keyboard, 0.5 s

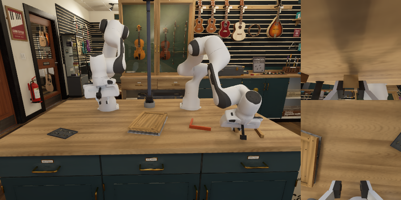R -286 280 992, 5 100 2, -100 5 -8, 32. L 499 426 916, 9 82 56, -99 0 16, 21. Camera 463, 0 26 97, 100 1 0

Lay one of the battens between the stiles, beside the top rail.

R> d96 r28 w21 i4 q25 l22 L> a61 r68 w16 k8 q6 j3 x21
